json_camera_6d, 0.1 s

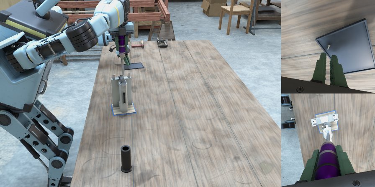R -92 -223 1356, 0 86 50, 98 -11 19, 31. L -90 -216 2003, 35 89 30, 44 -44 78, 10. Base. Camera 831, -1 -87 -49
{"right": {"position": [-0.092, -0.223, 1.356], "rotation": [-0.216, -0.490, 0.845, 0.976, -0.110, 0.185], "gripper": 0.031}, "left": {"position": [-0.090, -0.216, 2.003], "rotation": [-0.824, 0.139, 0.550, 0.445, -0.444, 0.778], "gripper": 0.010}, "base": [0.000, 0.000, 0.000]}

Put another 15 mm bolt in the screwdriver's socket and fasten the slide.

{"right": {"position": [-0.092, -0.224, 1.356], "rotation": [-0.216, -0.489, 0.845, 0.976, -0.110, 0.186], "gripper": 0.000}, "left": {"position": [-0.090, -0.216, 2.003], "rotation": [-0.823, 0.137, 0.552, 0.446, -0.446, 0.776], "gripper": 0.010}, "base": [0.000, 0.000, 0.000]}
